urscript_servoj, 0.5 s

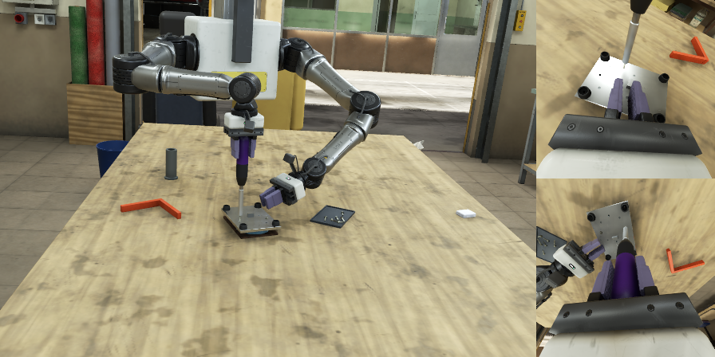R joints 86 34 -88 90 -93 89 -121, 573 -160 229, 0 1 -100, -4 -100 -1, 32. L joints 69 20 -107 80 13 12 -124, 551 -70 76, 20 -92 -35, -98 -22 1, 13. Torso joints 332. Base. Camera 1943 -690 633, -87 39 -31, 39 92 6
servoj([1.4973, 0.5872, -1.5406, 1.5758, -1.6264, 1.5585, -2.1162]) # right
rq_move(169) # right
servoj([1.2030, 0.3574, -1.8729, 1.3884, 0.2243, 0.2079, -2.1651]) # left
rq_move(220) # left
set_torso([0.332])
set_base([0.000, 0.000, 0.0000])

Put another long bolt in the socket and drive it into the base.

servoj([1.4825, 0.5869, -1.5466, 1.5738, -1.6387, 1.5433, -2.1172]) # right
rq_move(255) # right
servoj([1.2031, 0.3568, -1.8729, 1.3871, 0.2244, 0.2086, -2.1650]) # left
set_base([0.000, 0.000, -0.0002])
